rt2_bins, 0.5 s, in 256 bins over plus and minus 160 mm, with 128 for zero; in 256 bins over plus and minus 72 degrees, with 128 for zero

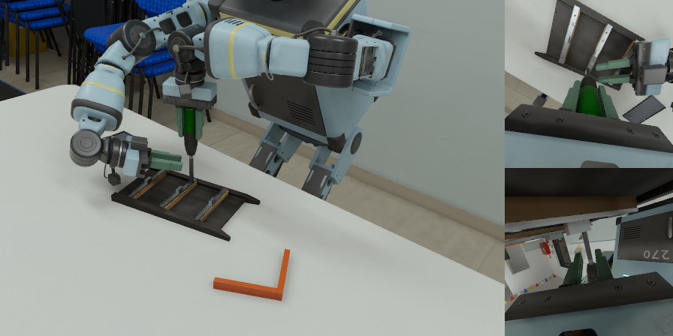R 482 -1 836, -75 62 -21, -64 -77 0, 24. L 460 22 918, -2 3 -100, 43 -90 -3, 31. Base. Camera 1243 783 1461, -70 -51 -50, -63 77 8

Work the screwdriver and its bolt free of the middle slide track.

0 128 128 128 128 128 128 200 130 126 127 128 128 128 255 128 128 128
